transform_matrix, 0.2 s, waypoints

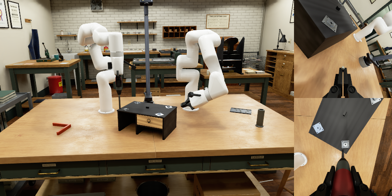R 421 -194 307, 0 2 -100, 100 4 0, 36. L 340 221 130, -31 -83 -46, -71 -11 69, 2. Camera 1756 -84 585, -96 4 -27, 5 100 -1
right matrix: -0.036 0.999 0.000 0.421 0.999 0.036 0.016 -0.194 0.016 0.000 -1.000 0.307; gripper: 0.036
left matrix: 0.629 -0.713 -0.310 0.340 -0.540 -0.114 -0.834 0.221 0.560 0.692 -0.456 0.130; gripper: 0.002

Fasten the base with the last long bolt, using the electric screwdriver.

right matrix: -0.035 0.999 0.004 0.420 0.999 0.035 0.015 -0.194 0.015 0.005 -1.000 0.302; gripper: 0.000
left matrix: 0.437 -0.834 -0.337 0.321 -0.501 0.086 -0.861 0.185 0.747 0.545 -0.380 0.135; gripper: 0.000
